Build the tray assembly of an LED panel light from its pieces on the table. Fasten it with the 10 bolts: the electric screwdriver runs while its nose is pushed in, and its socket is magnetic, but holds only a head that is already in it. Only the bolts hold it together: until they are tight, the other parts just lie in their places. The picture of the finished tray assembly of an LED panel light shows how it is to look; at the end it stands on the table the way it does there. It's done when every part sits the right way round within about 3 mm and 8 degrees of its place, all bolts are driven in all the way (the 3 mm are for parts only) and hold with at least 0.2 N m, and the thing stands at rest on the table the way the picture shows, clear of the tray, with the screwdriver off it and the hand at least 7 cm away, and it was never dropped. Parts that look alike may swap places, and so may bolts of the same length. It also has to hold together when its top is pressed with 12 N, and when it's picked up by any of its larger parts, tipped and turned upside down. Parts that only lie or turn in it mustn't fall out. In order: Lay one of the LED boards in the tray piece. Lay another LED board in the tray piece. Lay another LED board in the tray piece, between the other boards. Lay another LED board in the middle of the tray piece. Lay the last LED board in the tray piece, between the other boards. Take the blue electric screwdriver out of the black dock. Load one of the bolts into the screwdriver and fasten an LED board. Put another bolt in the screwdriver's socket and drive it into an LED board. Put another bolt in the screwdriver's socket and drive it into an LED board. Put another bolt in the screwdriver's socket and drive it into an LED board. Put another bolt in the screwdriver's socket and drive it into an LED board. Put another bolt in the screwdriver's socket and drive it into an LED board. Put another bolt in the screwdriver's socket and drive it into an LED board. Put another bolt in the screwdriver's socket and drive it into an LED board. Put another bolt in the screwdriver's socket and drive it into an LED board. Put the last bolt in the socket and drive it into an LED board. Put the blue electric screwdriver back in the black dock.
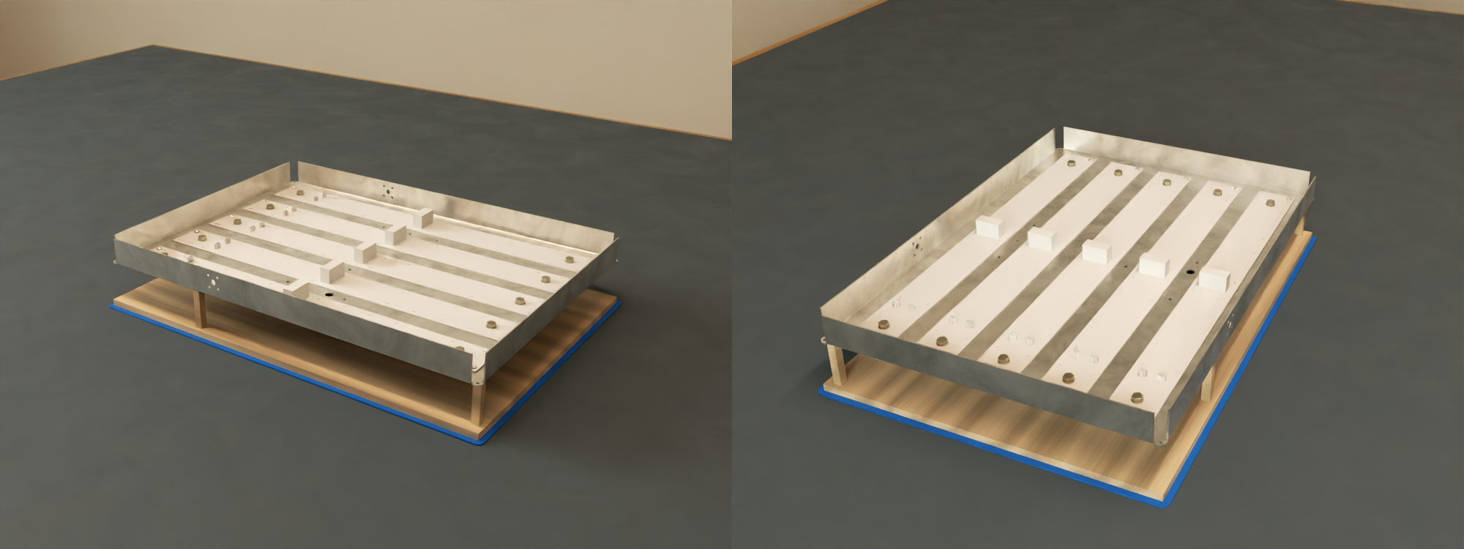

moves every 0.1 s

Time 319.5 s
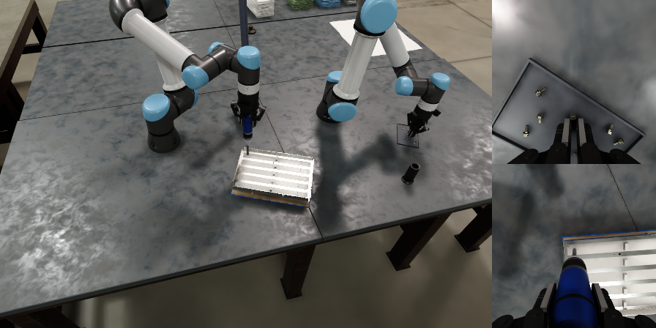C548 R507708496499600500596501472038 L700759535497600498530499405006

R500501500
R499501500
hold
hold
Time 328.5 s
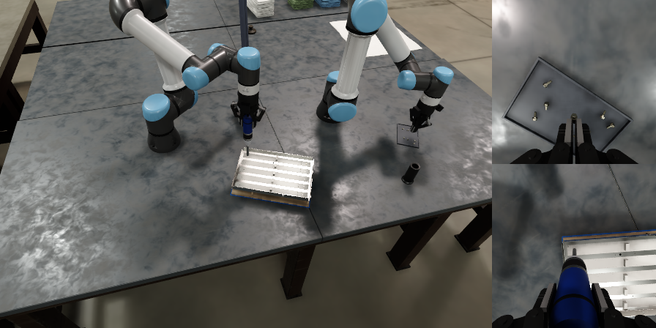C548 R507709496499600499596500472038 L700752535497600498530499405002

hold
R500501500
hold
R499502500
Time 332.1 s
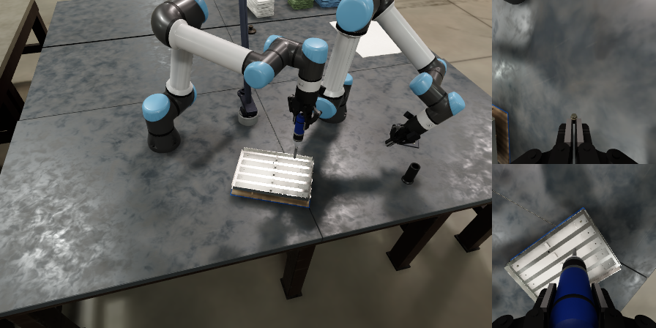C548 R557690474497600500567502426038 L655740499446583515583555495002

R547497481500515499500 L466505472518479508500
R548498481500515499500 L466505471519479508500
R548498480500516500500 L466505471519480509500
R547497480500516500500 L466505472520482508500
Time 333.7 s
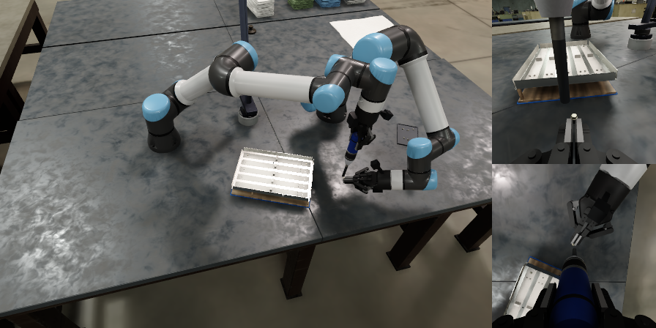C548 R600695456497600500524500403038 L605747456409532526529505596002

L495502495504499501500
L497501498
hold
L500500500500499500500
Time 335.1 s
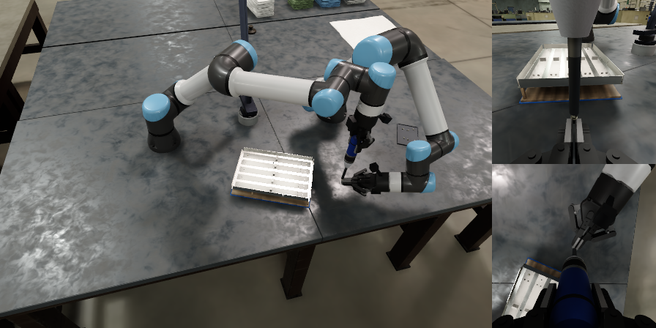C548 R600698455497600500524501403038 L603747454408530526527500596002

R500503500
hold
L500499500
hold
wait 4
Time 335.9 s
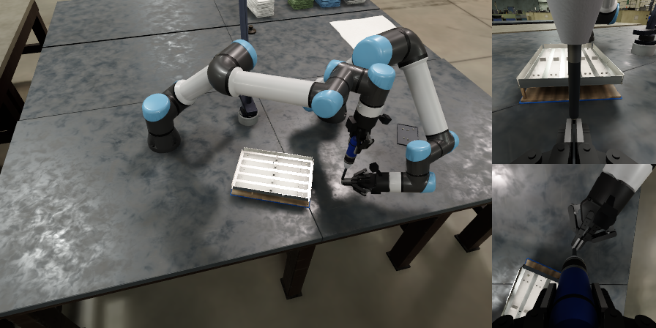C548 R600699455497600500524500403038 L603747454408530526527500596002

R500500500500496500500
R499500500500490500500
R499500501500482500500
R499499501500474500500
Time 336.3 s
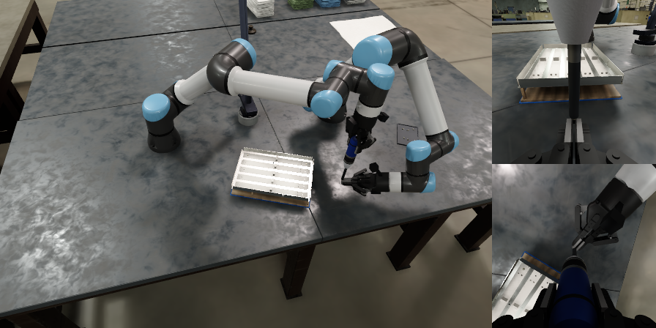C548 R600699455498600499544500410038 L603747454408530526527500596002

R500500501500470500500
R500500500500471500500
R499500500500471500500
R499499500501471500500
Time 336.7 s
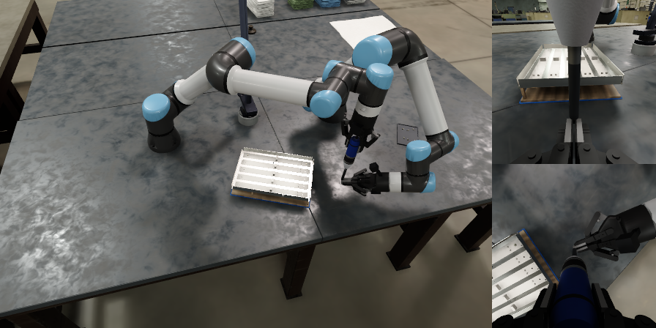C548 R600700455498600499575501434038 L603747454408530526527500596002

R499499500500471500500
R500499500500472500500
R500499500500481500500
R500500500
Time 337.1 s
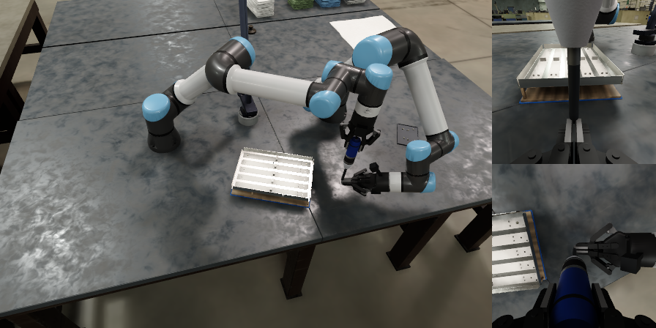C548 R600700455499600499595501468038 L603747454408530526527500596002

R500500500500503500500
R500500500501508500500
R500499500501507500500
R500499501500503500500
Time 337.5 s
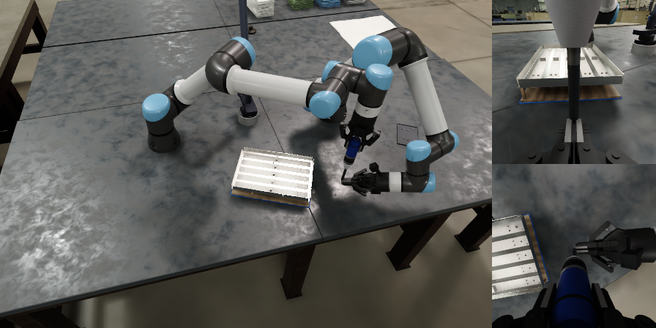C548 R600700455499600499592501460038 L603747454408530526527500596002

hold
hold
hold
hold
L500500500500500500514
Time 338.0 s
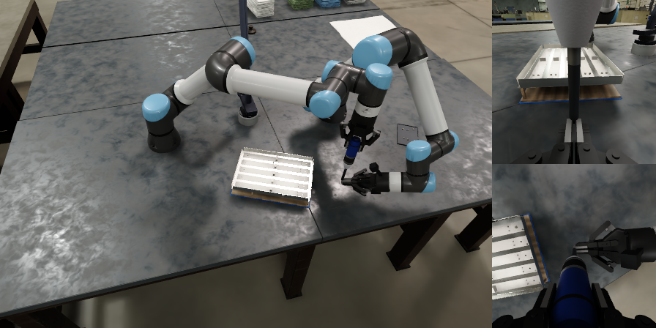C548 R600700455499600499592501460038 L603747454408530526527500596002

hold
hold
R500498499 L500500500500500500487
R500496500
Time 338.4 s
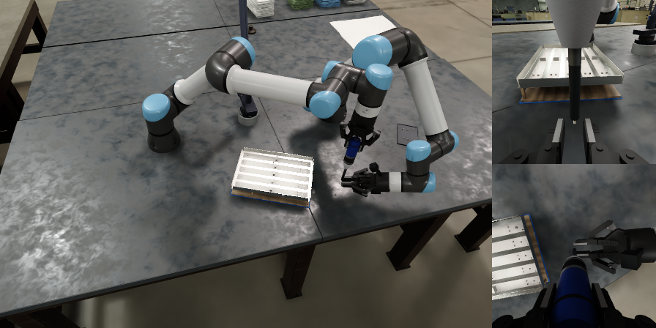C548 R600700455499600499592501460038 L603747454408530526527500596012

R500494500
R500492500
R500491500
R500490500
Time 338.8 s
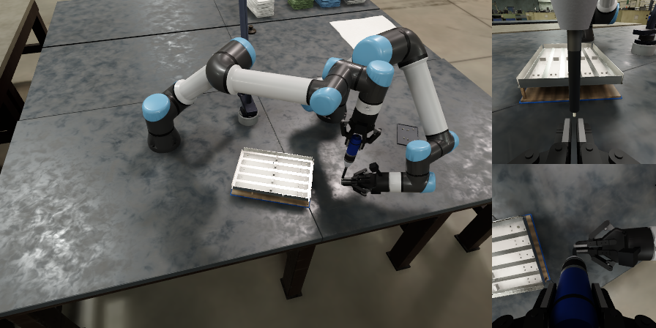C548 R600697455499600499592501460038 L603747454408530526527500596006

R500490500
R500492500
R500494500
R500496500
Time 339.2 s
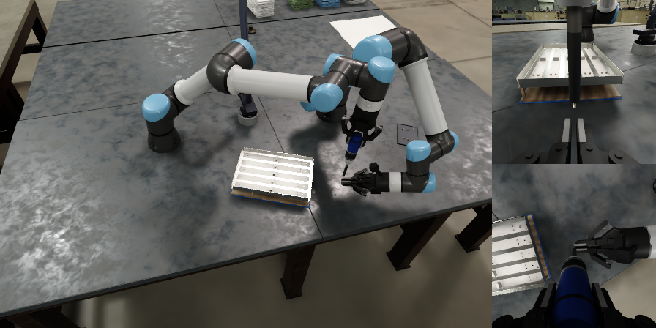C548 R600694455499600499592501460038 L603747454408530526527500596006

hold
hold
hold
hold
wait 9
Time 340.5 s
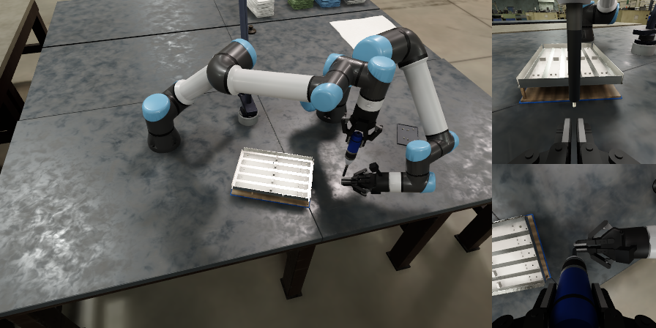C548 R600694455499600499592501460038 L603747454408530526527500596006

hold
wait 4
R498497501 L503500499500500500508
R495493502 L510500497
R490491505500499500500 L519499497
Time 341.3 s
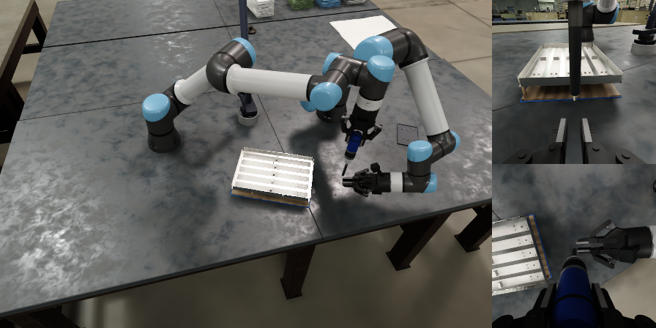C548 R599694456498600499592501460038 L604747454408530526527500596015

R482494511500497500500 L529498498502500498500
R473497517500496500500 L536496503505498494495
R463496522500496500500 L538492513508497489500
R458496525500496500500 L537488524511495484500
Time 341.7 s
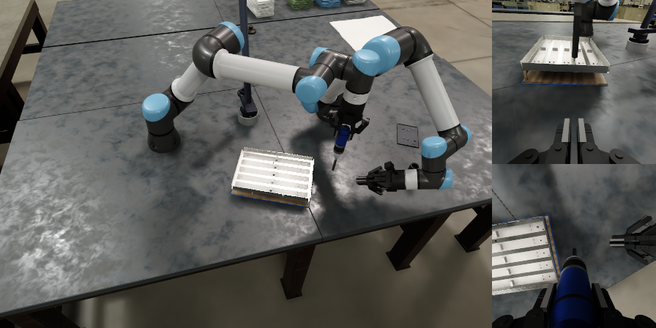C548 R587692463499600499593501465038 L619745455410536525524491597007

R457496526500495500500 L534486533513493481500
R459500524500495501500 L533485538514492479500
R467507519500496501500 L533485537514491478500
R476515514500497501500 L534485538514489477500
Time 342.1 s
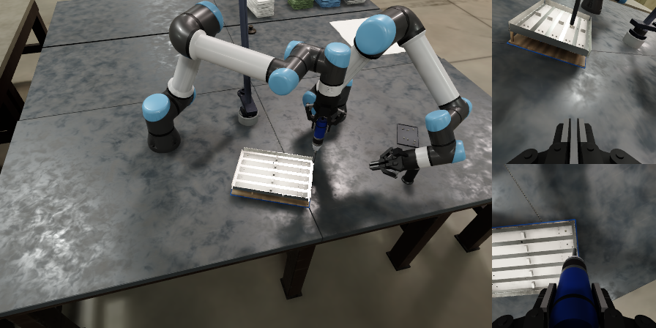C548 R571693473499600499596501471038 L634739470421556524505467594007

R488521507 L534487539513488478500
R497520502 L533490539512488478500
R499516501 L533492539511487478500
R499510500 L534494539511485477500
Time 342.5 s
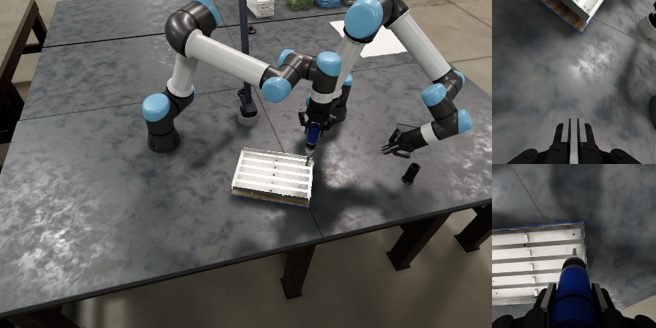C548 R567702475499600499596501472038 L649735487437575521474454585007

R499506500 L535497539510484478500
R500503499 L534501539509484478500
L535505540508483478500
L534507538506483478500
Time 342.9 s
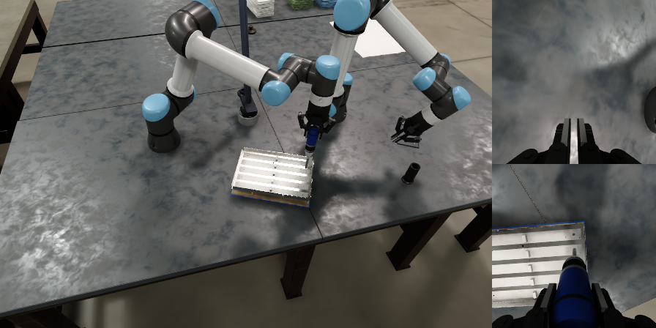C548 R567704474499600499596501472038 L665735504458589518440458568007

L534508540505482478500
L534510540504481479500
L534512538502481479500
L532512536501482479500
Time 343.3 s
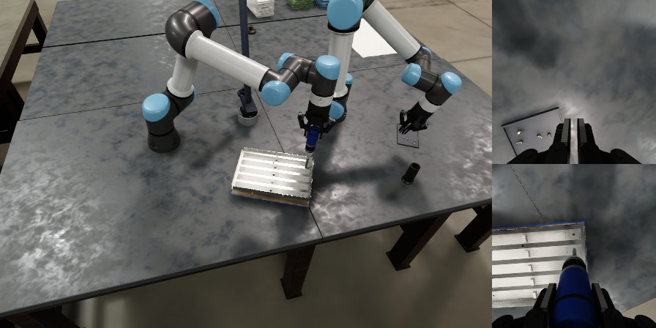C548 R567704474499600499596501472038 L680740521482597514413477545007

L529512533501483482500
L524514528500486485500
L516517519499491489500
L509518510500494493500
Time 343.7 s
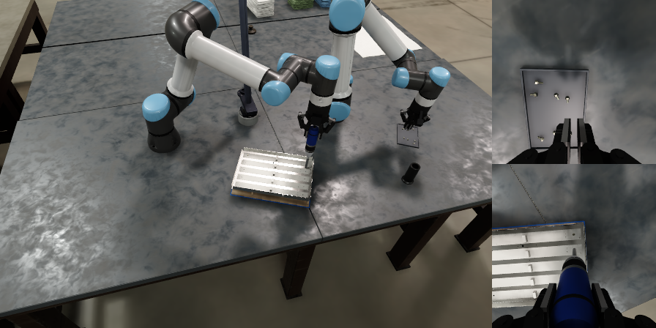C548 R567704474499600499596501472038 L691746533499599511403497525007

L504517504500497496500
L500513501
L500510500
L500507499
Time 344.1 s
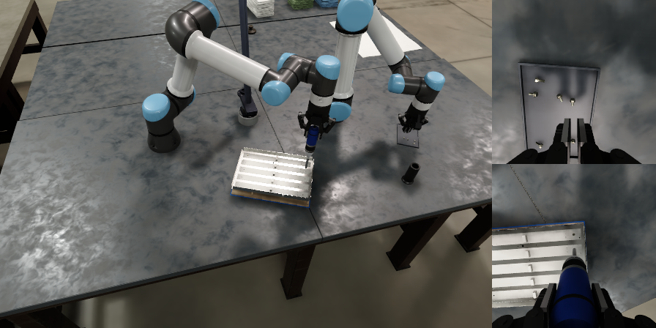C548 R567704474499600499596501472038 L692752534502599511403500523007

L500503499
hold
hold
hold
hold
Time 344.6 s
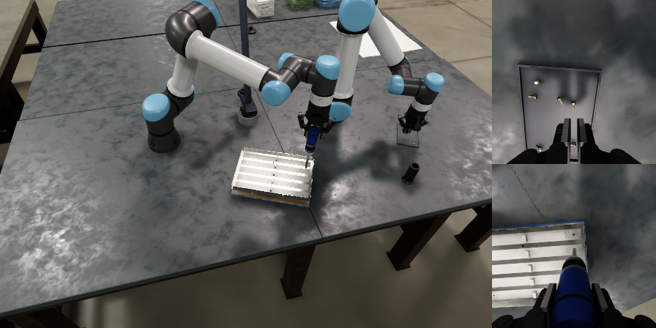C548 R567704474499600499596501472038 L692752534503599511403500523007

hold
hold
hold
hold
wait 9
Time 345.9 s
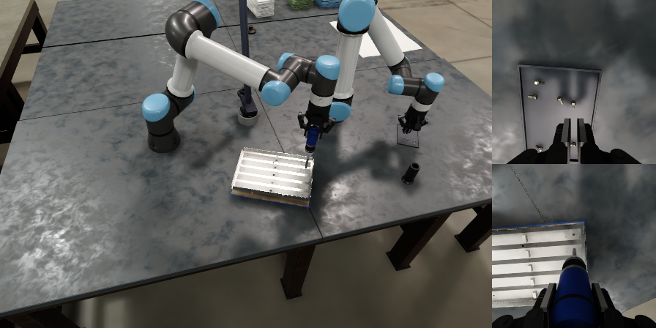C548 R567704474499600499596501472038 L692752534503599511403500523007

hold
hold
hold
hold
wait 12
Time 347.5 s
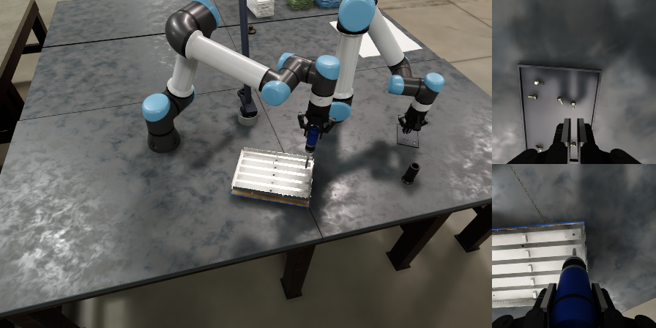C548 R567704474499600499596501472038 L692752534503599511403500523007

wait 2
L500501500
R500502498 L500506501
R500505497 L501512501
R500506497 L501514500
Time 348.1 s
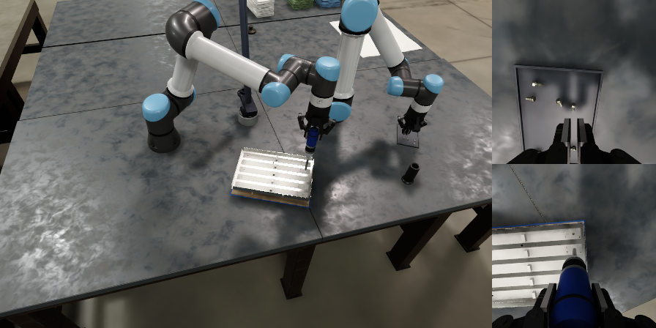C548 R567706474498600499596501472038 L692755534502599511403500523007

R500504499 L500512500
L500508500
L499505499
hold
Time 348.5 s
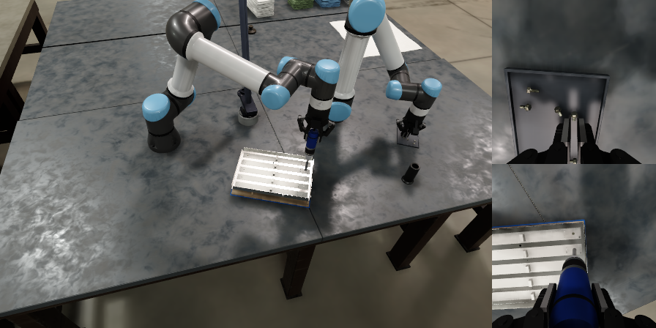C548 R567707473499600499596501472038 L692759534502599511403500523007

R500499500
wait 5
R500499500
R500500500
R500500499
R500500498
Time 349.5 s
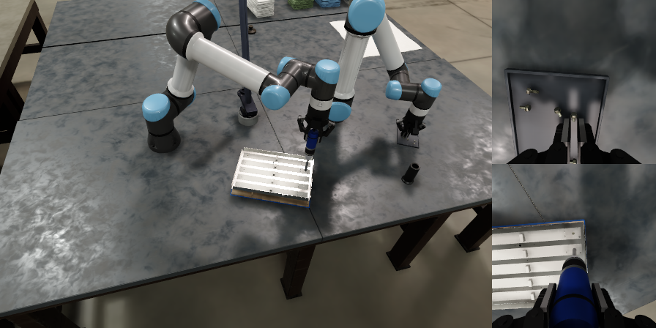C548 R567707473499600499596501472038 L692759534503599511403500523007

hold
R500501500
R500501502
hold
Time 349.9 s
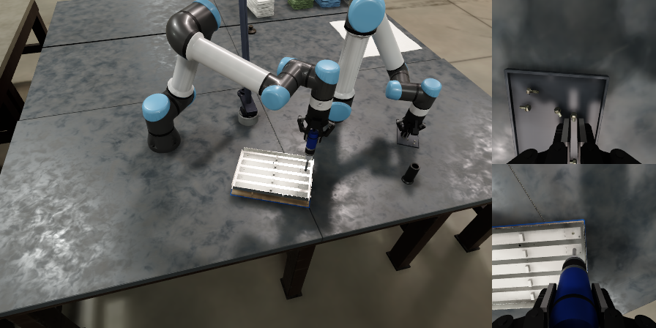C548 R567707473499600499596501472038 L692759534503599511403500523007

R500502500
hold
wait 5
R500502500
R500503500
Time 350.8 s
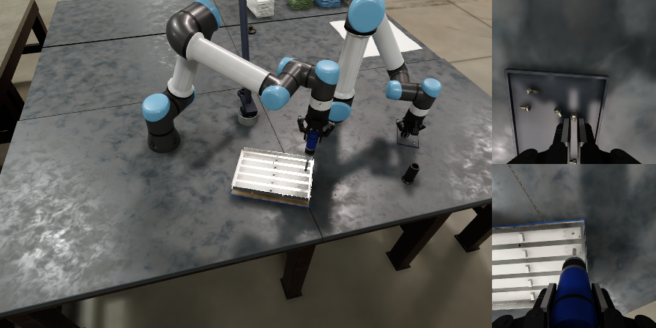C548 R567708473499600499596501472038 L692759534503599511403500523007

R500504500
R500504500
R500504500
hold
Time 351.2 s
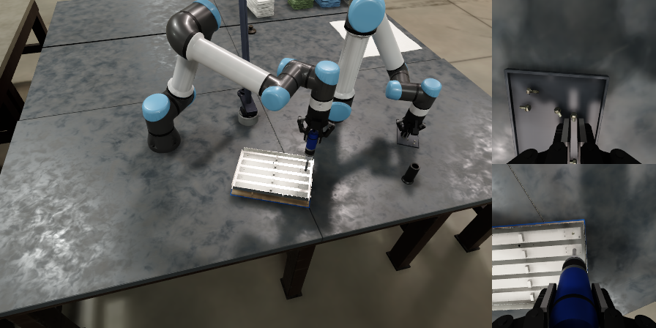C548 R567708473498600499596501472038 L692759534503599511403500523007

hold
hold
hold
R500504500
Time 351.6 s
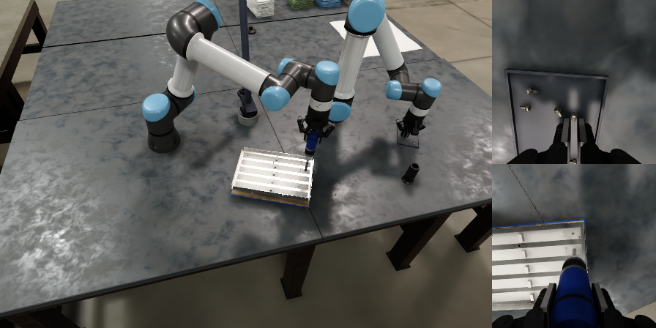C548 R567708473498600499596501472038 L692759534503599511403500523007

hold
R500504500
R500505500 L500501499
hold
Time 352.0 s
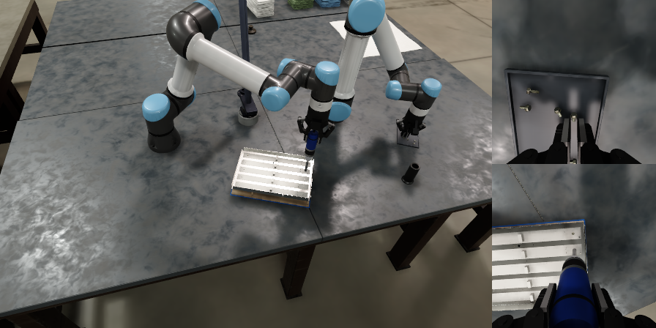C548 R567709473498600499596501472038 L692759534503599511403500523007

L499501499500500500493
hold
hold
R500505500 L500501500
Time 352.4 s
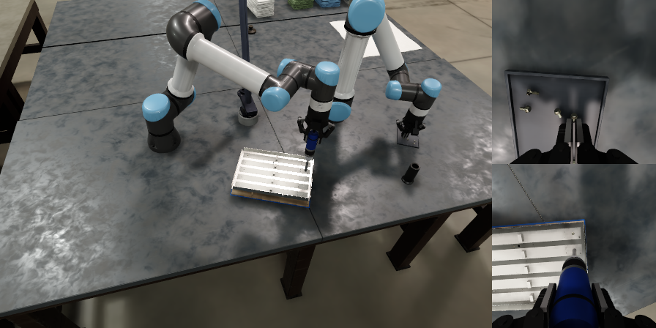C548 R567709473498600499596501472038 L692759534503599511403500523002

hold
L500496500
L500489500
L500483500
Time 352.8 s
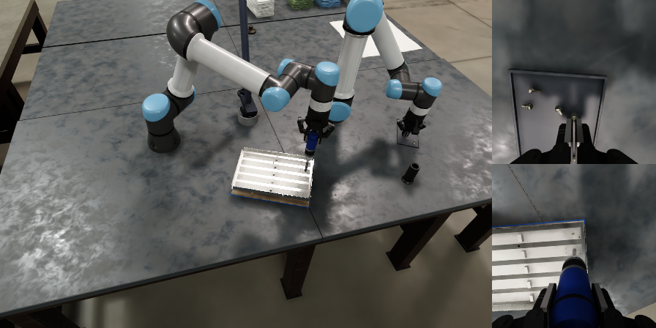C548 R567709473498600499596501472038 L692757534503599511403500523002

L500483500
R500505500 L500488500
hold
hold
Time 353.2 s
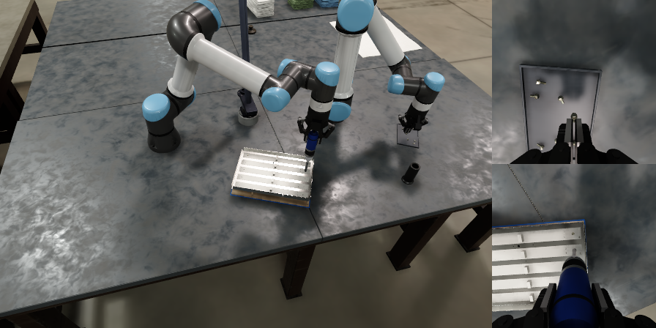C548 R567709473498600499596501472038 L692751534503599511403500523002

hold
L500500500
hold
R499505500
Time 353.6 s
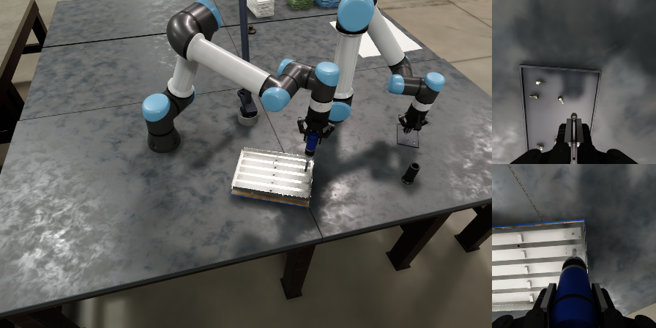C548 R567709473498600499596501473038 L692752534503599511403500523002

hold
hold
hold
R500505501
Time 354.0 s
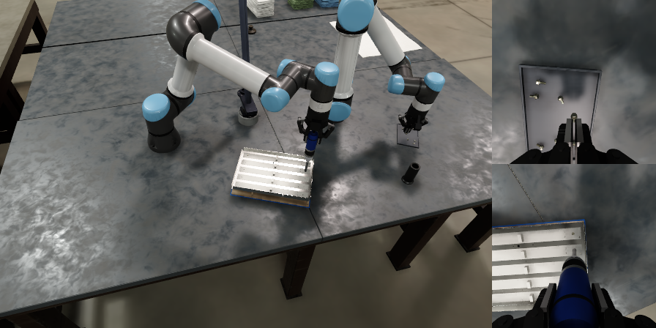C548 R567709473499600499596501472038 L692752534503599511403500523002

hold
hold
R500505500
hold
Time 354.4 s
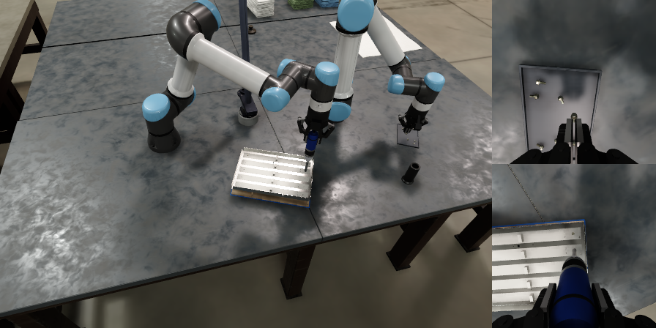C548 R567709473498600499596501472038 L692752534503599511403500523002

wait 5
R500503500
R500500500
R500500500
hold
